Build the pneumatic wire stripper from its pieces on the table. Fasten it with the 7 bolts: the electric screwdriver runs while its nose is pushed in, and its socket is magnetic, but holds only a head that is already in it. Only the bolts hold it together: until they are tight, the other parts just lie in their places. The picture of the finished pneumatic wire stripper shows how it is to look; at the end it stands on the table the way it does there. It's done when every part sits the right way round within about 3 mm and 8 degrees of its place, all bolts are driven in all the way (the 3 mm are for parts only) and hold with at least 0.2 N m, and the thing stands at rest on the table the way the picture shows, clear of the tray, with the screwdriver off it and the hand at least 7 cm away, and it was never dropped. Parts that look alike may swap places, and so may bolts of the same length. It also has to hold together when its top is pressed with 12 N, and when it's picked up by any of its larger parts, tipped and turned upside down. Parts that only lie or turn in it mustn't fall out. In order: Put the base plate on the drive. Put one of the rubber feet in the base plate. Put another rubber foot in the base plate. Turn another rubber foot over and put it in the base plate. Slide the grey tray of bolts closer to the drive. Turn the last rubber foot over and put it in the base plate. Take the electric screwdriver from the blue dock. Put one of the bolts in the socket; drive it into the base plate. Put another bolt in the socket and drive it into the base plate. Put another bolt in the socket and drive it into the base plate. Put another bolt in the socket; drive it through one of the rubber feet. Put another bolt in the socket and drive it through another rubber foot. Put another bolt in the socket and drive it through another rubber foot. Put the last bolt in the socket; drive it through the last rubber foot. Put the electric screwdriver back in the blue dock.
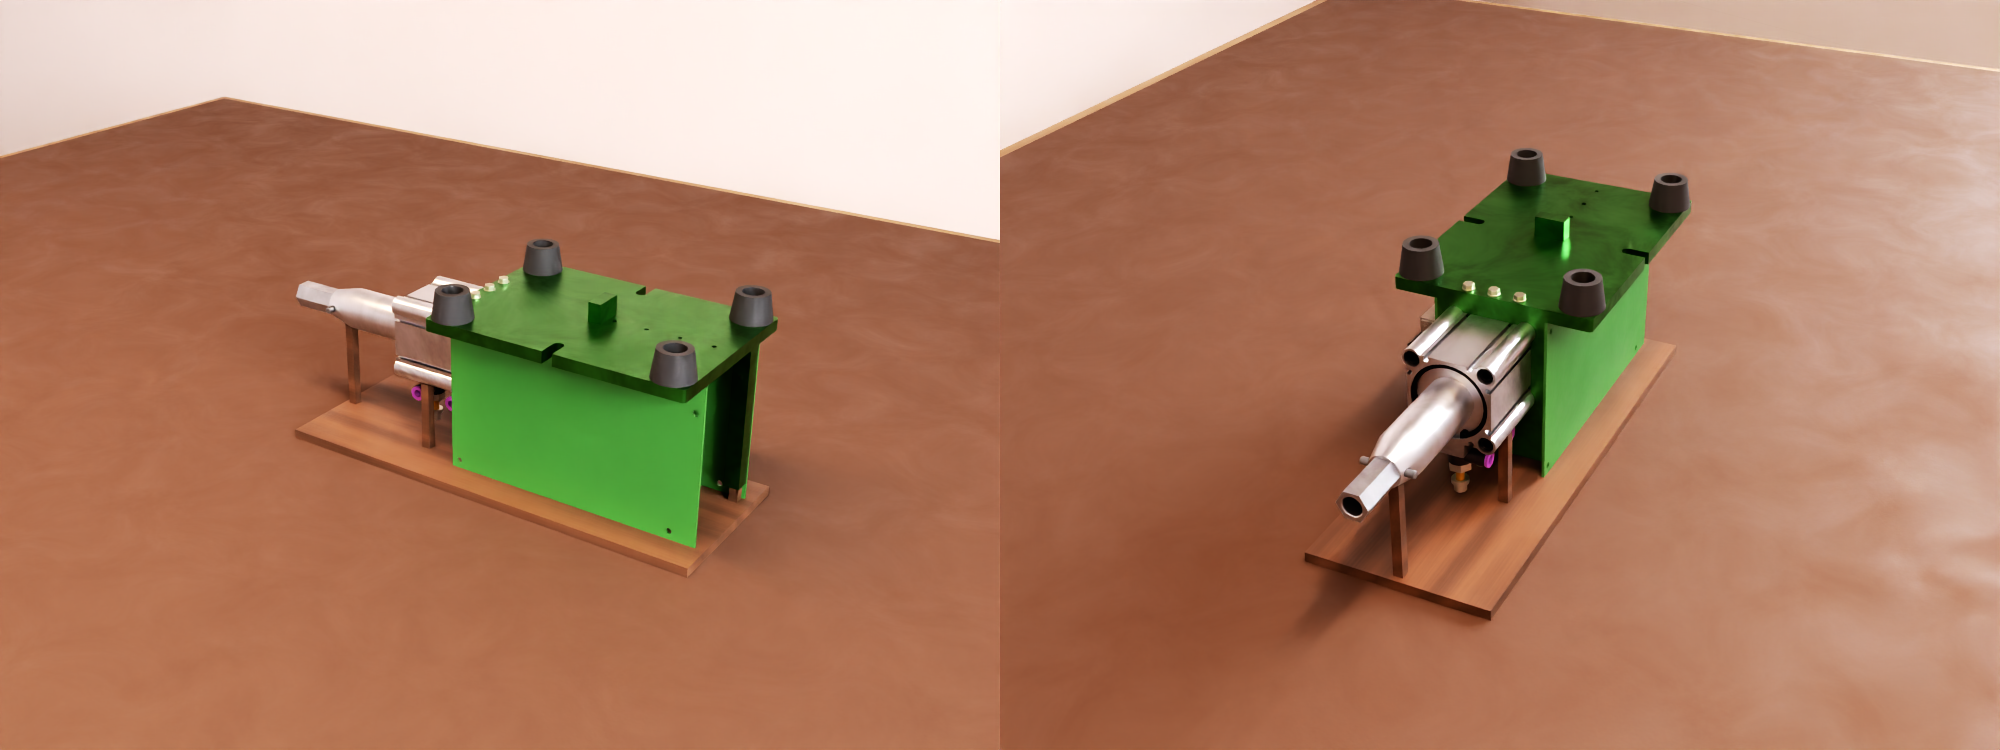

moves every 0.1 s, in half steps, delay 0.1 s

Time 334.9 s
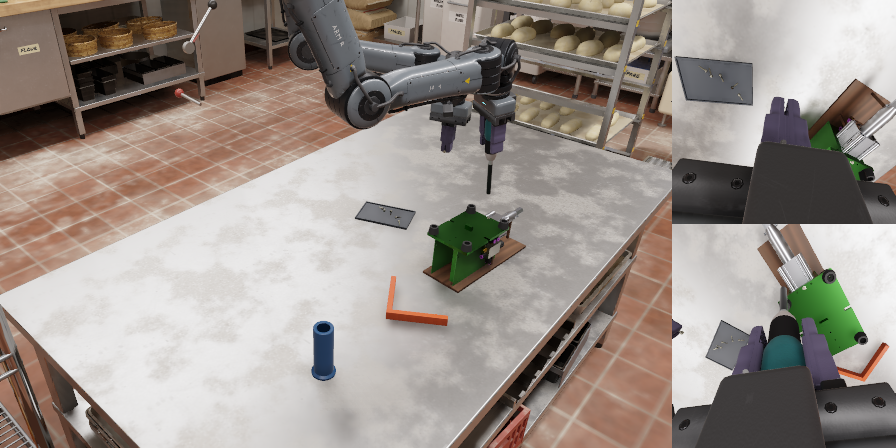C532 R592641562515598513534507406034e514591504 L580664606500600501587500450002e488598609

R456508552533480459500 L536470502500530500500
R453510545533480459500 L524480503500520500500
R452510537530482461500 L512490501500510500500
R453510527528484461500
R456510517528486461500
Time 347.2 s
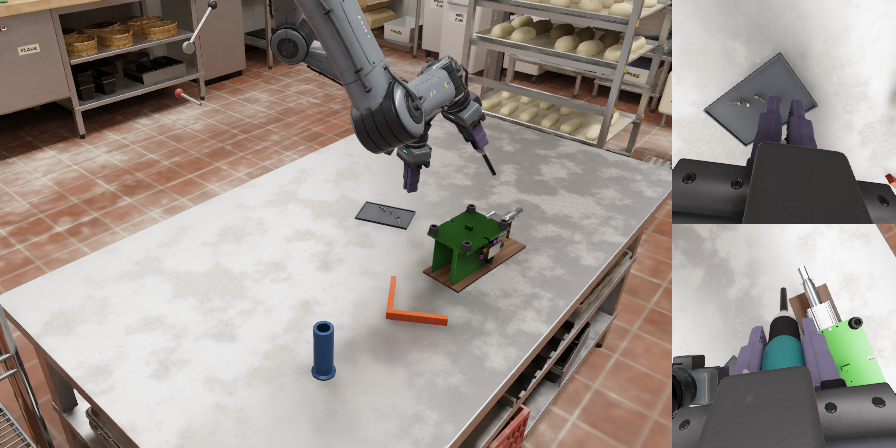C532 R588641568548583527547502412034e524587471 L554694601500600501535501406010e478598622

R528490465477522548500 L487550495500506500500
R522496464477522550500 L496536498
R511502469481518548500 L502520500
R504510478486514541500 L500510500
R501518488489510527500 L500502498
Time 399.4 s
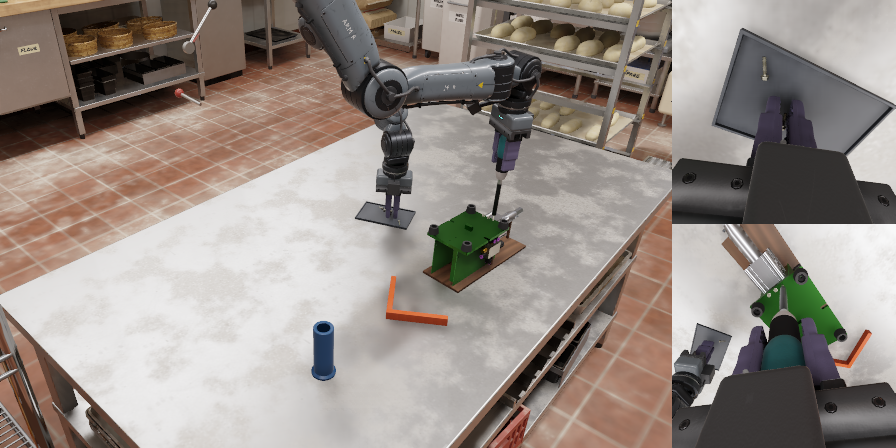C532 R599648552500600500526500403034e521587506 L543713602500600499401500512009e495592635

R500508500
R498512500
R498510498498500500500
R498508498
hold
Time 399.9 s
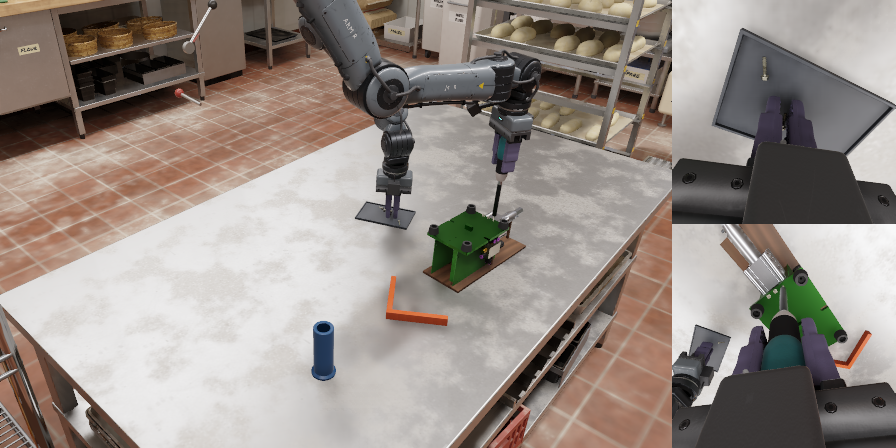C532 R599649552500600499526499403034e522587507 L543713602500600499401500512009e495592635

hold
hold
hold
hold
R496500498
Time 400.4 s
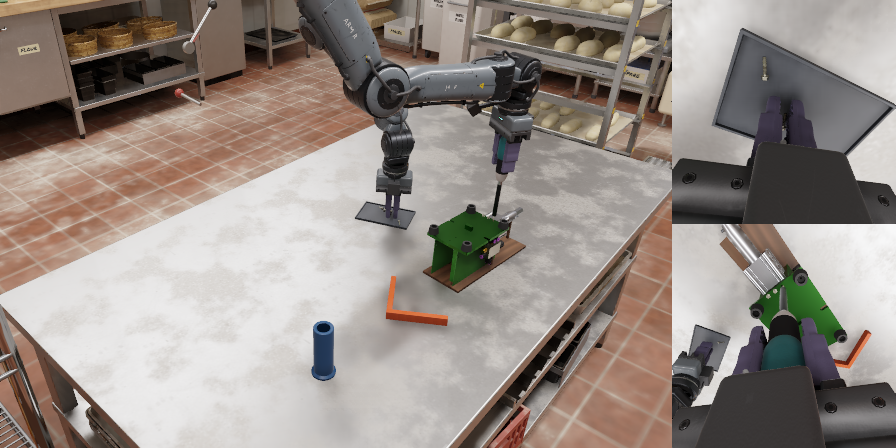C532 R599649552500600499526499403034e522587507 L543713602500600499401500512009e495592635

R496494498
R496492500
R500486500
R502482500
R502486500
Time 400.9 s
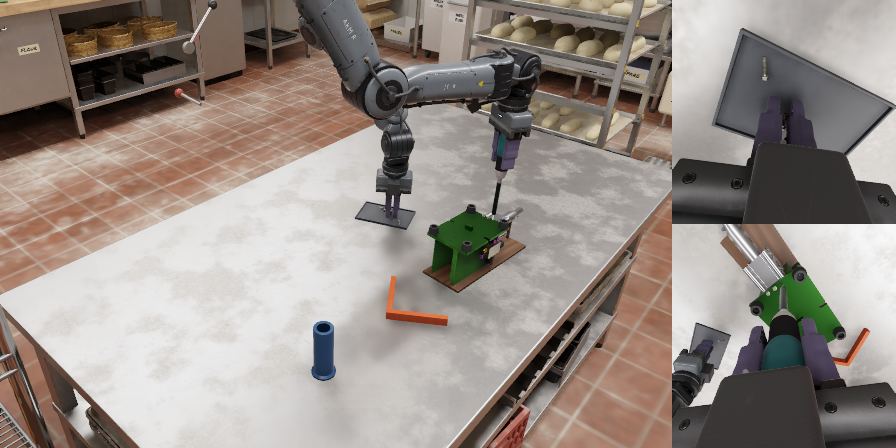C532 R599647552500600499526499403034e521587506 L543713602500600499401500512009e495592635

R502492500
hold
hold
hold
hold
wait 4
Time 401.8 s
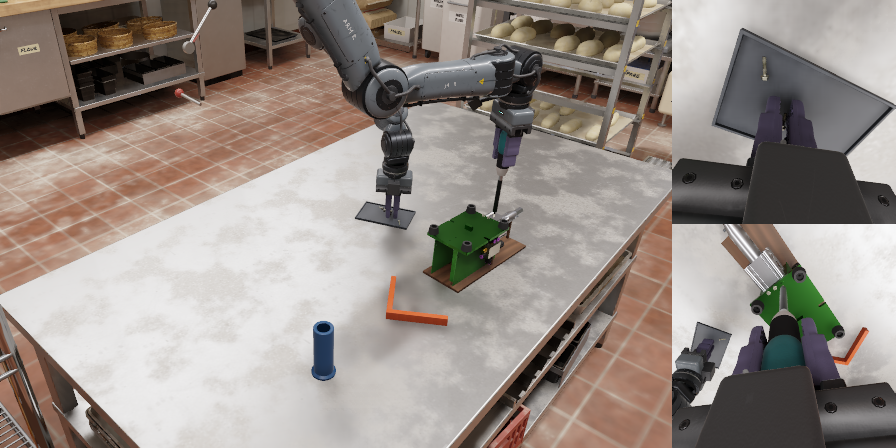C532 R599645552500600499526499403034e521587507 L543713602500600499401500512010e495592635

hold
hold
hold
hold
hold
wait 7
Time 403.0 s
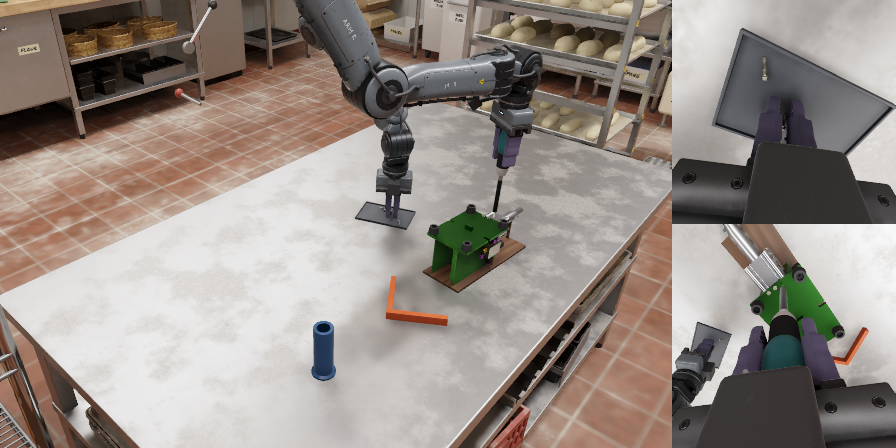C532 R599645552500600499526499403034e521587507 L543713602500600499401500512010e495592635

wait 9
R500500500
R500506502
R500510502
R500506502
hold
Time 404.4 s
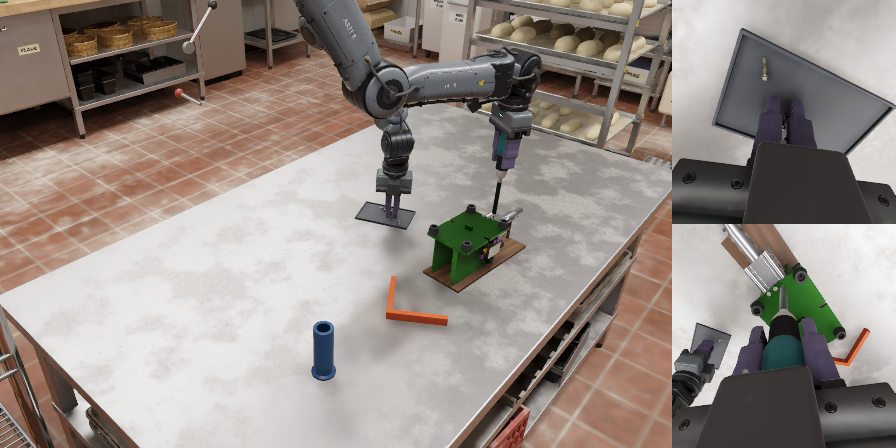C532 R599647552500600499526499403034e521587507 L543713602500600499401500512010e495592635

R500500500
hold
hold
hold
hold
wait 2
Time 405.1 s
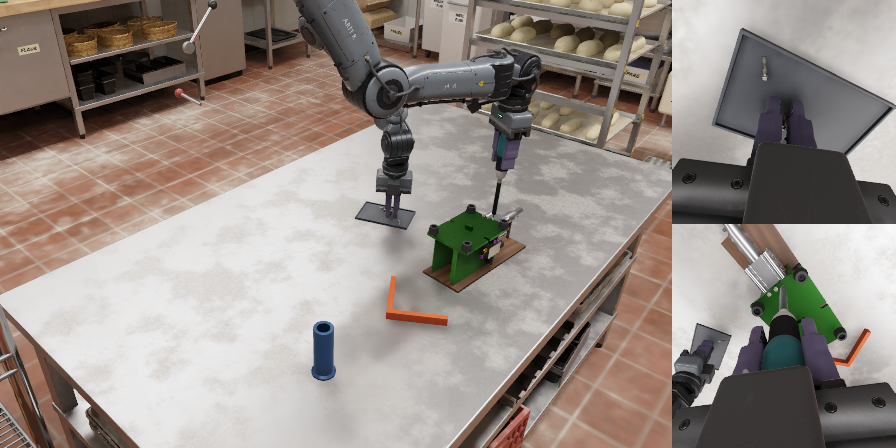C532 R599647552500600499526499403034e521587507 L543713602500600499401500512010e495592635

hold
hold
hold
hold
hold
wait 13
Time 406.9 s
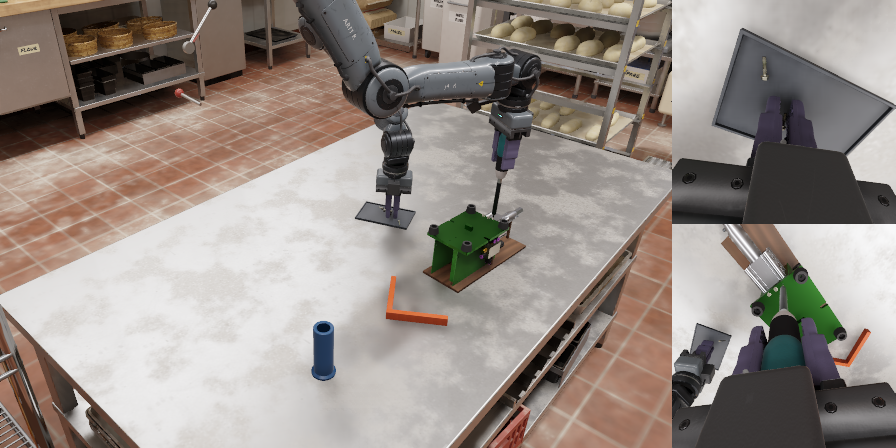C532 R599647552500600499526499403034e521587507 L543713602500600499401500512010e495592635

hold
hold
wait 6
R500502500
R500504500
R500506500
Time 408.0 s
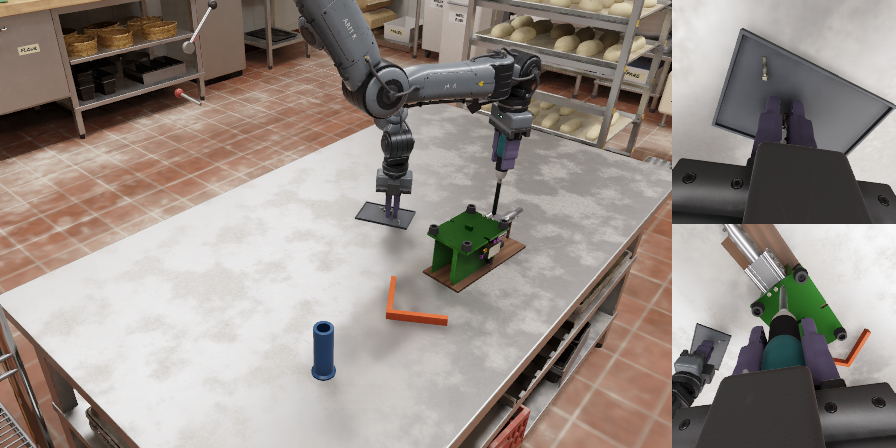C532 R599648552500600499526499403034e521587507 L543713602500600499401500512009e495592635

R502506500
R500508498
R498510498
hold
hold
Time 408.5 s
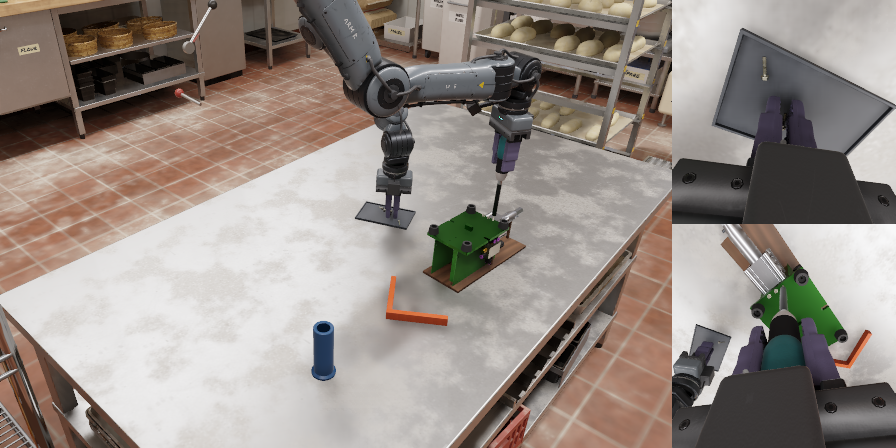C532 R599649552500600499526499403034e522587507 L543713602500600499401500512009e495592635

hold
R498508500502500500500
hold
hold
R496506498
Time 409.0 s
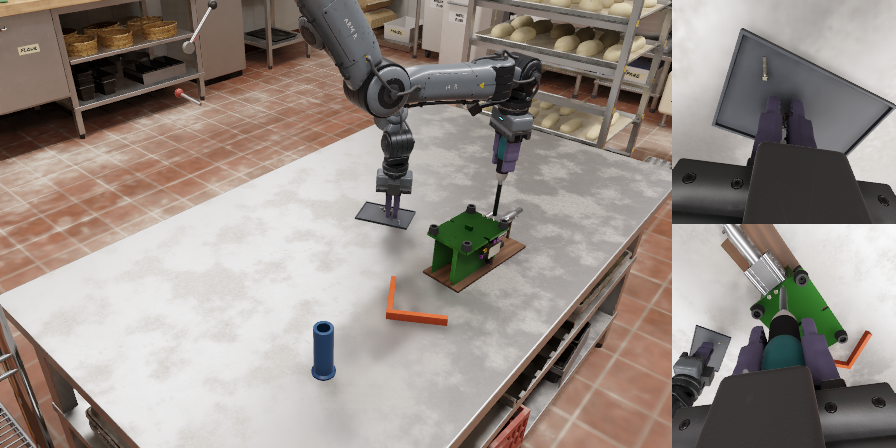C532 R600649552500600499526499403034e522587507 L543713602500600499401500512009e495592635

hold
R500494498
R500488500
R500484500
R500482500
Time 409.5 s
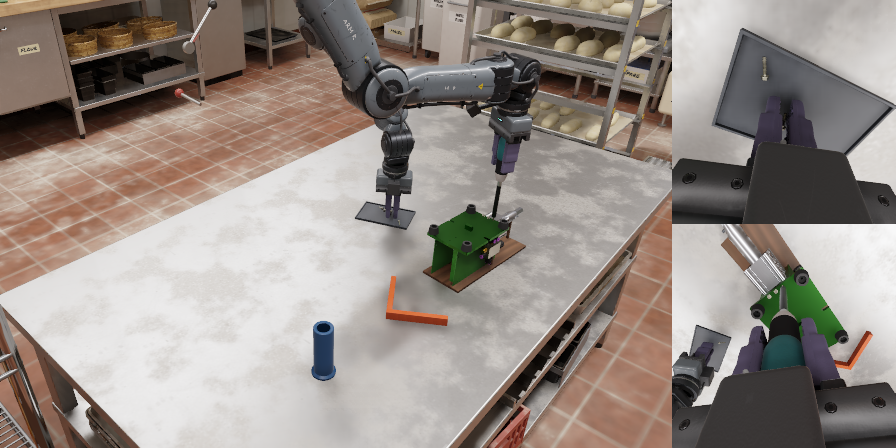C532 R599649552500600500526500403034e521587507 L543713602500600499401500512010e495592635

R500484500
R502486500
R502488500
hold
hold
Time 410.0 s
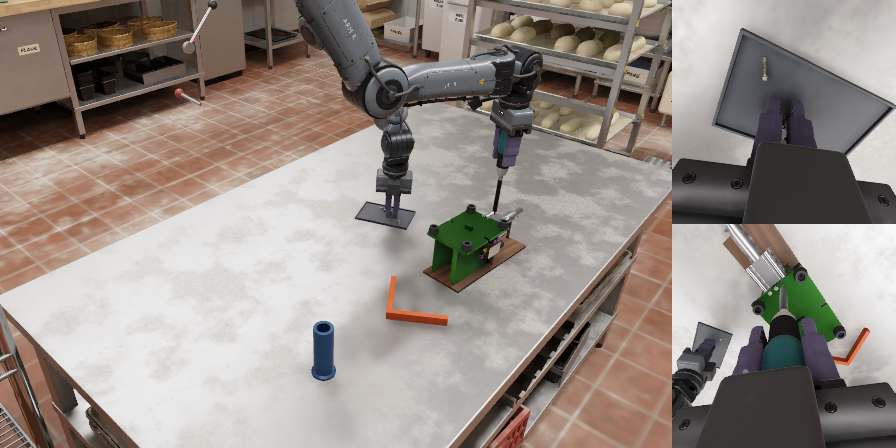C532 R599645552500600499526499403034e521587507 L543713602500600499401500512009e495592635

hold
hold
hold
hold
hold
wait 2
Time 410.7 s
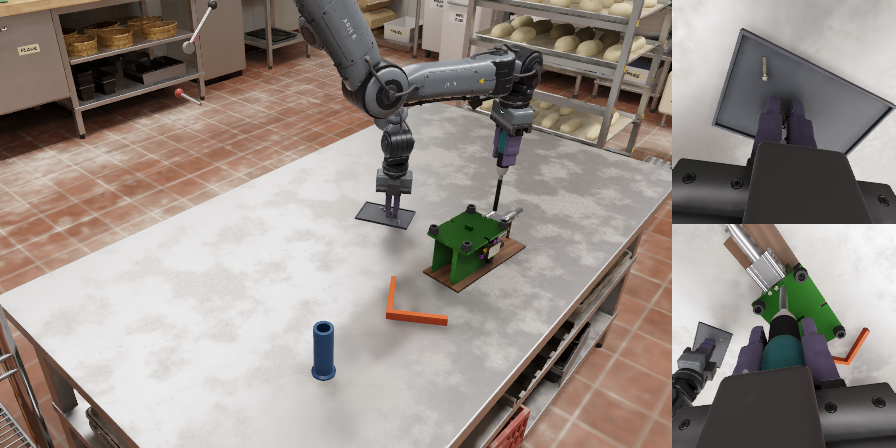C532 R599645552500600499526499403034e521587507 L543713602500600499401500512010e495592635

hold
hold
hold
hold
hold
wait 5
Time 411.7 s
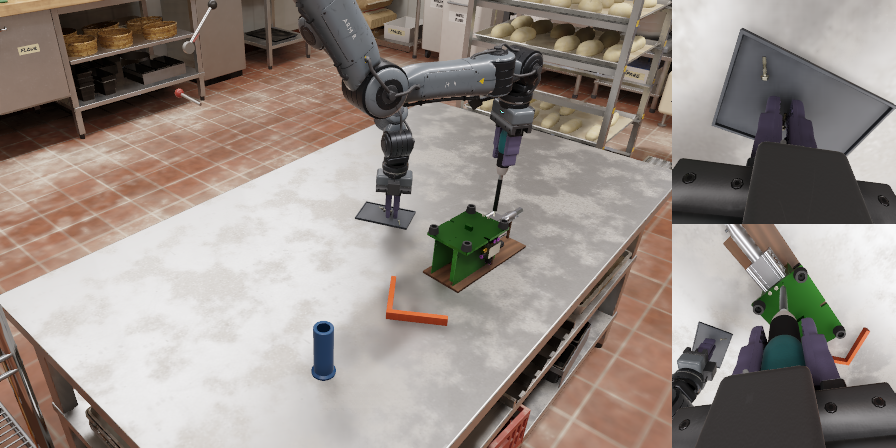C532 R599645552500600499526499403034e521587507 L543713602500600499401500512010e495592635

hold
hold
hold
hold
hold
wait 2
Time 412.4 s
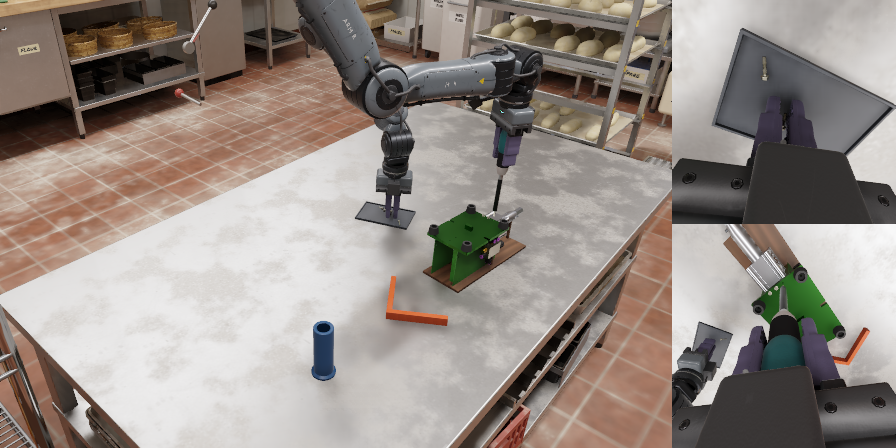C532 R599645552500600499526499403034e521587507 L543713602500600499401500512010e495592635

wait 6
R500504498
R500512498
R500512498
R502504498
hold
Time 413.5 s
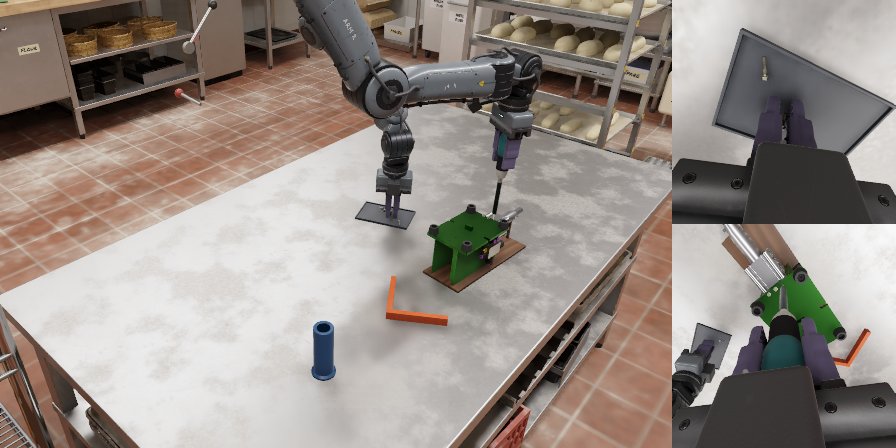C532 R599647552500600499526499403034e521587507 L543713602500600499401500512010e495592635

hold
hold
hold
hold
hold
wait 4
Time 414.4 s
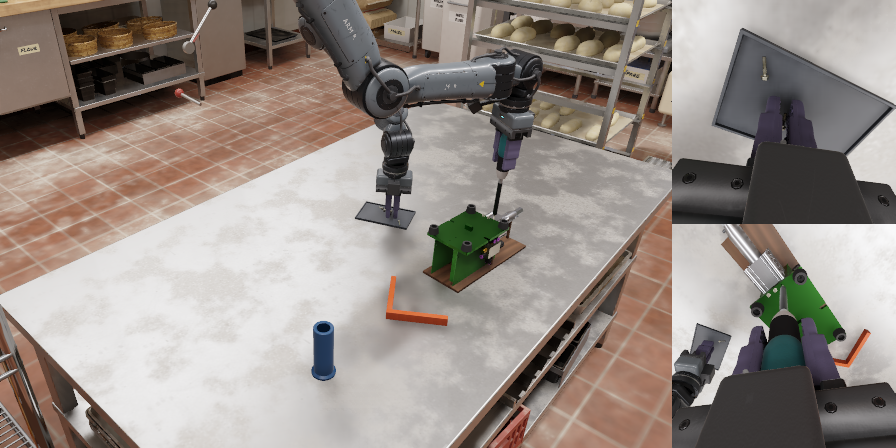C532 R599647552500600499526499403034e521587507 L543713602500600499401500512010e495592635

hold
hold
hold
hold
hold
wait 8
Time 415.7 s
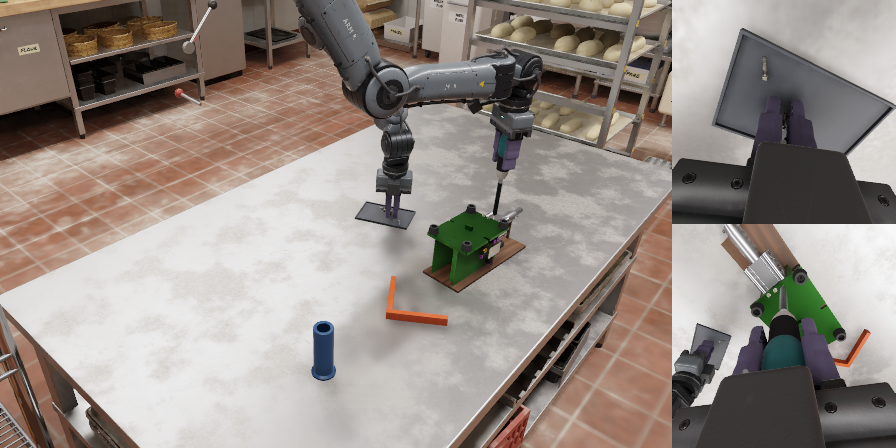C532 R599647552500600499526499403034e521587507 L543713602500600499401500512010e495592635

hold
hold
hold
hold
hold
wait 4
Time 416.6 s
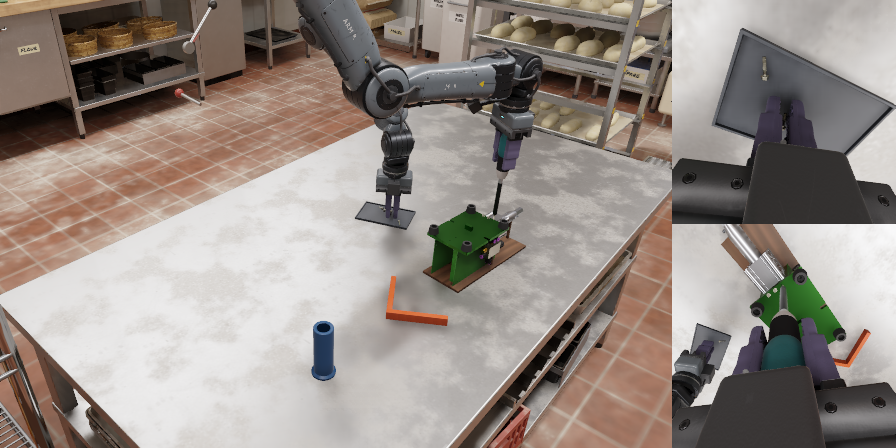C532 R599647552500600499526499403034e521587507 L543713602500600499401500512010e495592635

hold
R498500500
hold
R500502500
R500504500
R500506500
R500508500
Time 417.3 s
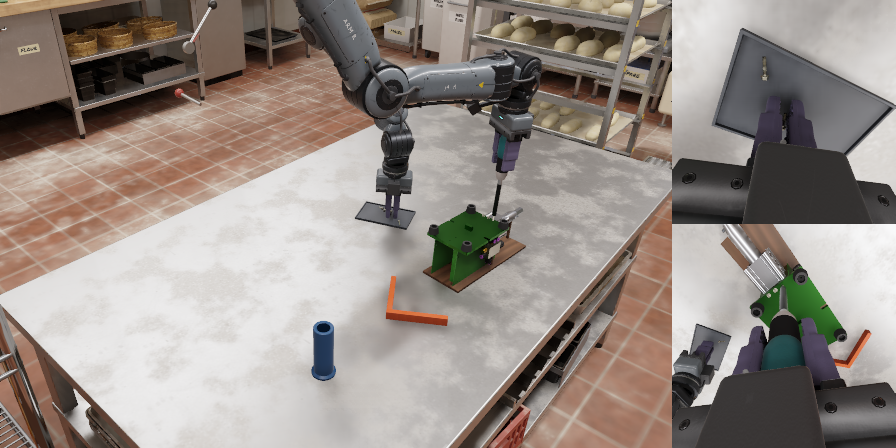C532 R599648552500600499526499403034e521587507 L543713602500600499401500512010e495592635

R500510500
R498512500
hold
R496508498
hold
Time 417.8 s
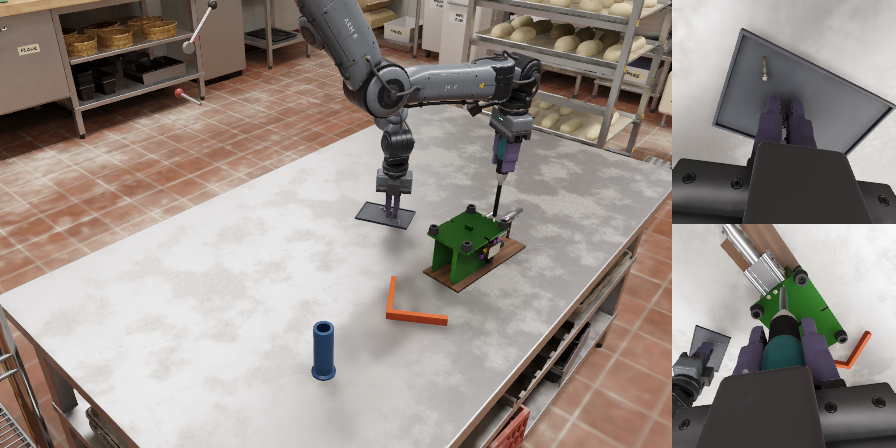C532 R600649552500600499526499403034e522587507 L543713602500600499401500512009e495592635

hold
hold
hold
R496502500
R496496500
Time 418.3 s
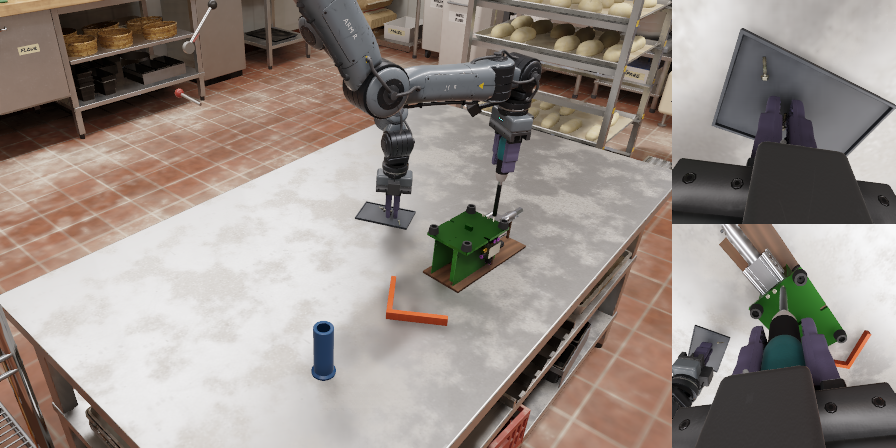C532 R599649552500600499526499403034e522587507 L543713602500600499401500512009e495592635

R496492500
R498488500
R502482500
R502484500
hold
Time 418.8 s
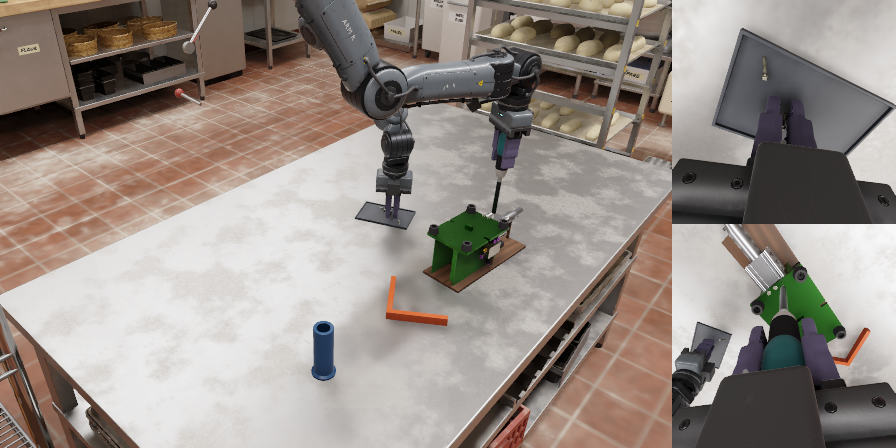C532 R599646552500600499526499403034e521587507 L543713602500600499401500512010e495592635

R500496500
hold
hold
hold
hold
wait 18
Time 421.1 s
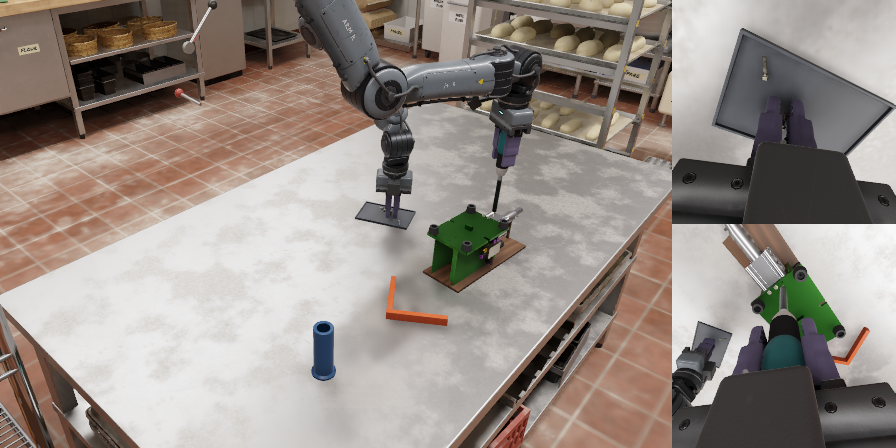C532 R599645552500600499526499403034e521587507 L543713602500600499401500512010e495592635

hold
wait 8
R500502500
R500510500
R500510500
R500504500
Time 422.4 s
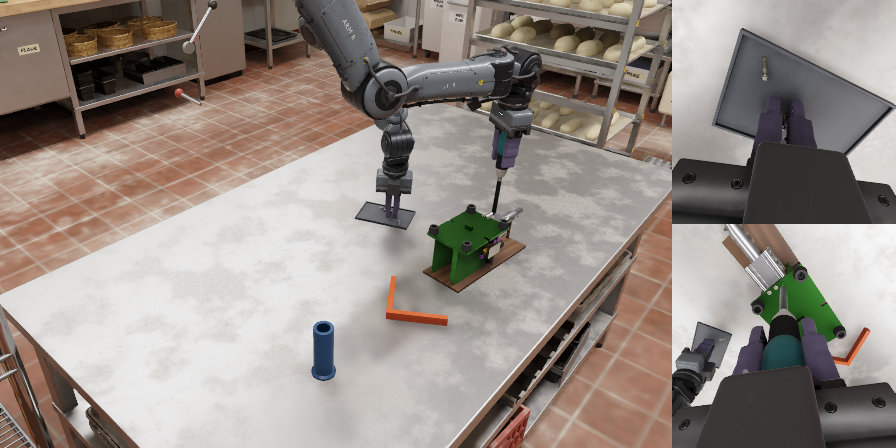C532 R599647552500600499526499403034e521587507 L543713602500600499401500512010e495592635

hold
hold
hold
hold
hold
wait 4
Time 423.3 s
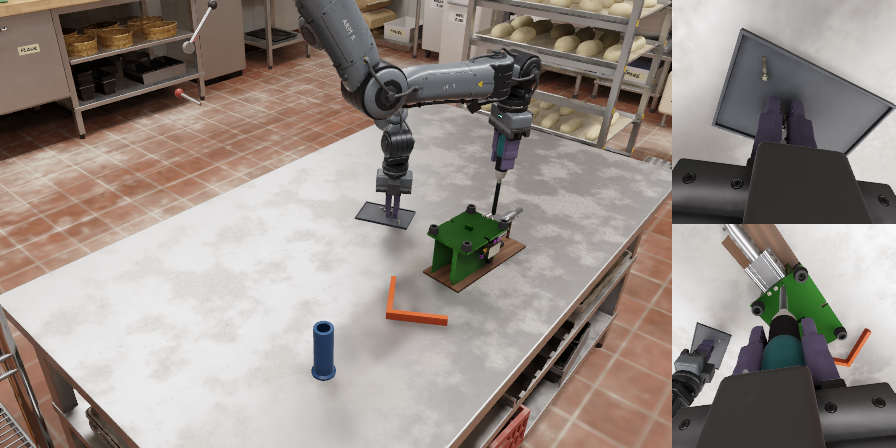C532 R599647552500600499526499403034e521587507 L543713602500600499401500512010e495592635

hold
hold
hold
hold
hold
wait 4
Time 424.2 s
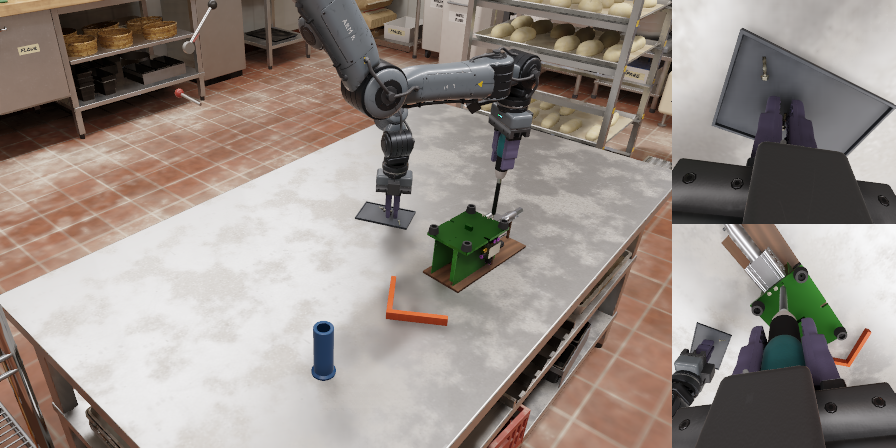C532 R599647552500600499526499403034e521587507 L543713602500600499401500512010e495592635

hold
hold
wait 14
R502500500
R502502500
R500504500
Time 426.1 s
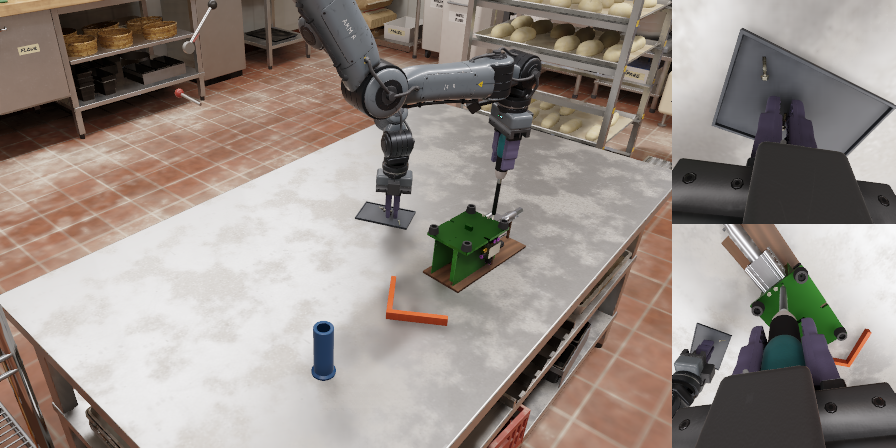C532 R599648552500600499526499403034e521587507 L543713602500600499401500512009e495592635

R498506500
R498508500
R500510500
R500512500
hold
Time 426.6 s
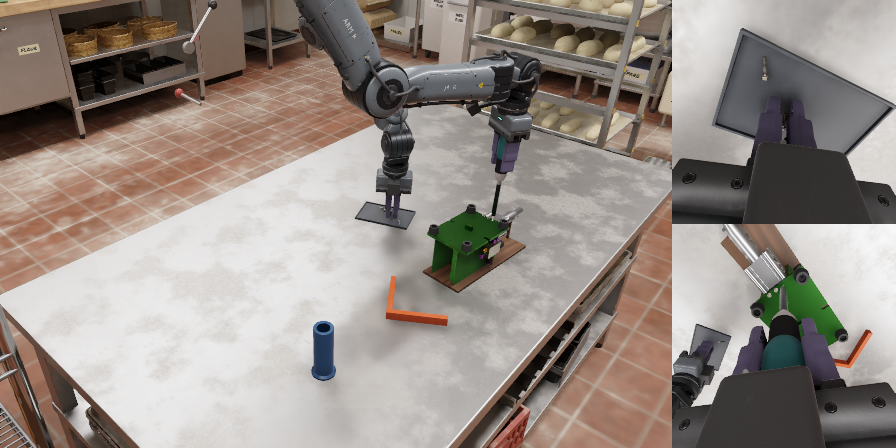C532 R599649552499600499526499403034e521587507 L543713602500600499401500512009e495592635

hold
hold
hold
hold
hold
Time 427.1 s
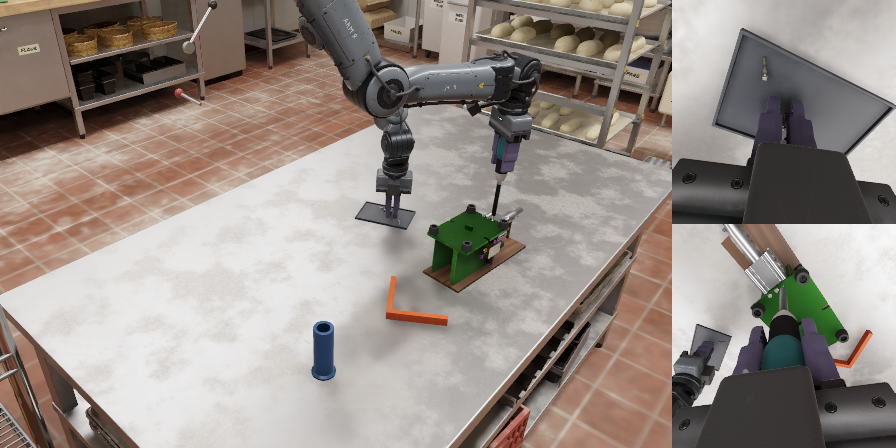C532 R599649552499600499526500403034e522587507 L543713602500600499401500512009e495592635

R498502498
R498496496
R498492498
R498488500
R500482500
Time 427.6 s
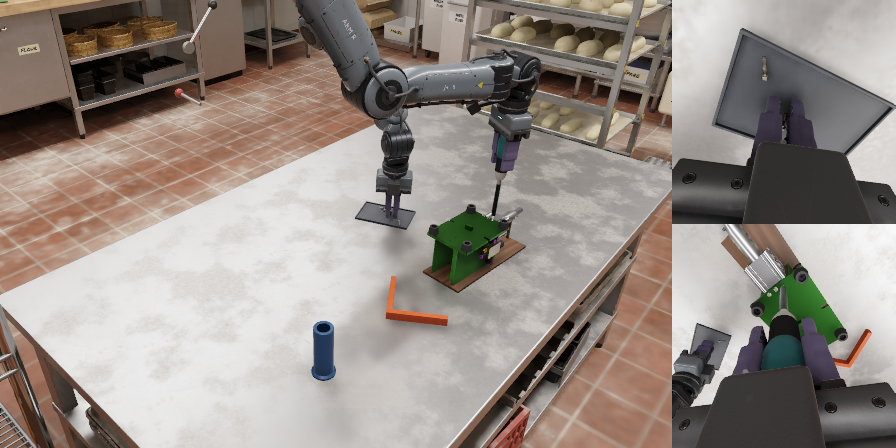C532 R599648552500600499526499403034e521587507 L543713602500600499401500512010e495592635

R502484498
R502490500
hold
R500498500
hold
hold
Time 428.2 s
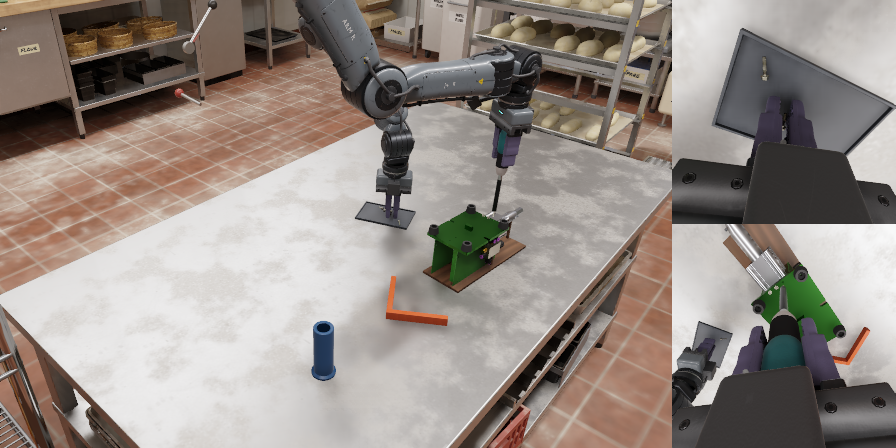C532 R599645552500600499526499403034e521587507 L543713602500600499401500512010e495592635

hold
hold
hold
hold
hold
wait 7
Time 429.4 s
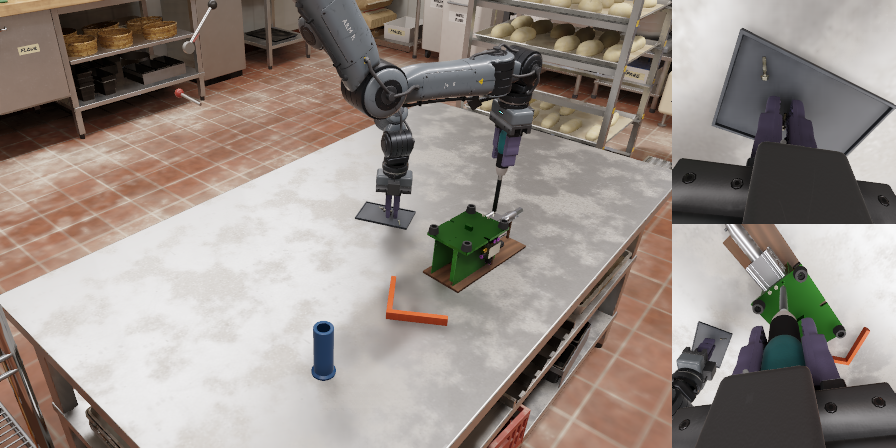C532 R599645552500600499526499403034e521587507 L543713602500600499401500512010e495592635

hold
hold
hold
hold
hold
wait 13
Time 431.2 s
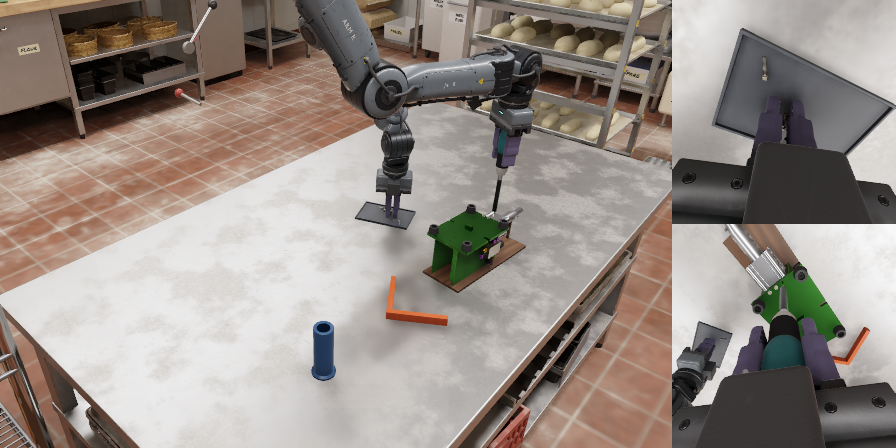C532 R599645552500600499526499403034e521587507 L543713602500600499401500512010e495592635

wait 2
R500500500
R500508500
R500512500
R500508498
hold
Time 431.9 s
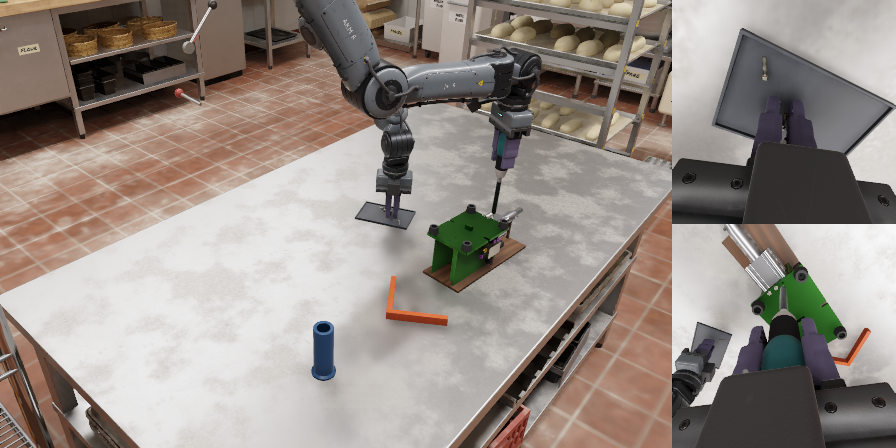C532 R599647552500600499526499403034e521587507 L543713602500600499401500512010e495592635

hold
hold
hold
hold
hold
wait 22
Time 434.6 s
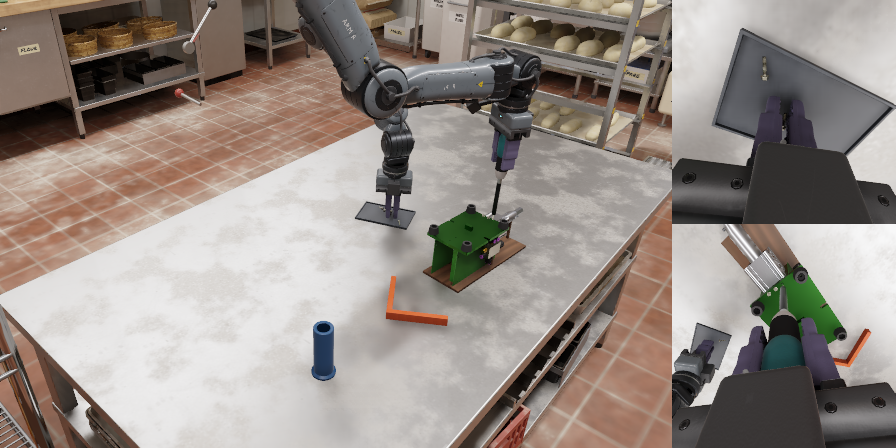C532 R599648552500600499526499403034e521587507 L543713602500600499401500512010e495592635

hold
hold
hold
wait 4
R500500500
R502504500
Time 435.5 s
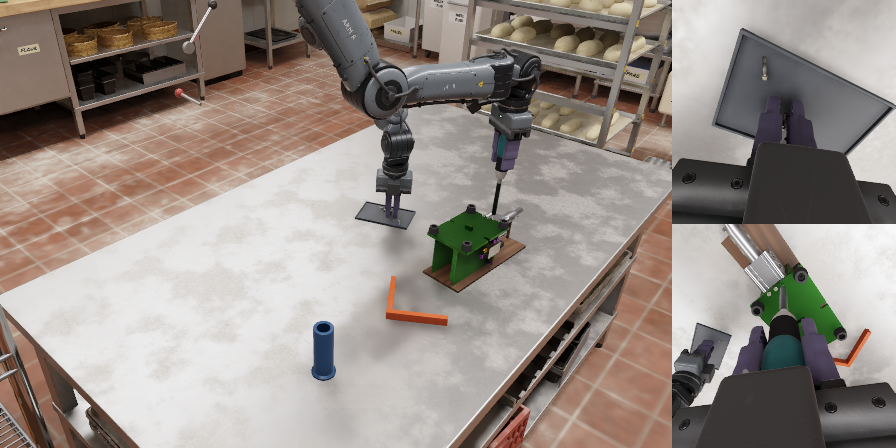C532 R599648552500600499526499403034e521587507 L543713602500600499401500512010e495592635

R500506500
R500506500
R500508500
R500512500
hold
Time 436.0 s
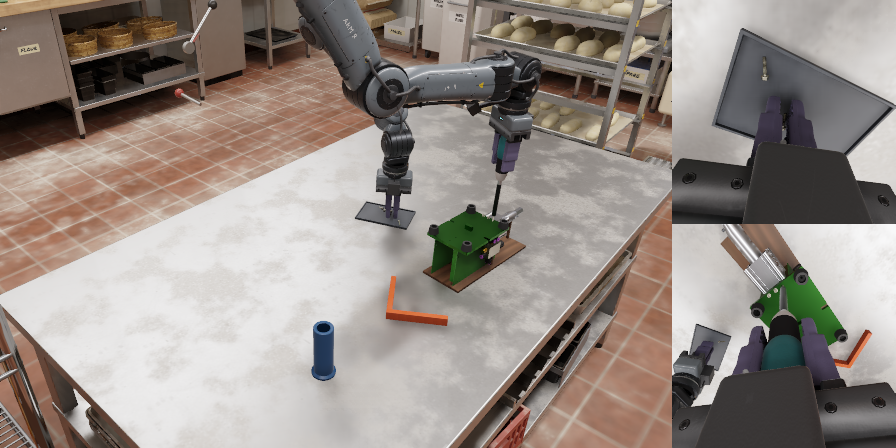C532 R599649552499600499526499403034e521587507 L543713602500600499401500512009e495592635

hold
R496508498
hold
R496508500
hold
